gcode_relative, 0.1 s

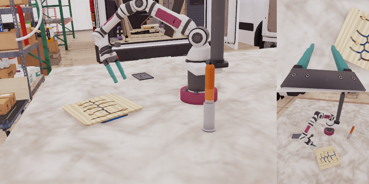R 348 -173 88, -35 33 -88, 69 72 -1, 60. Camera 439 1155 443, -13 -94 -31, -99 15 -6

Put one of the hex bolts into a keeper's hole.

G91 G1 X-7.3 Y-22.6 Z-0.3 A-0.7 B-1.0 C3.1 S59.9
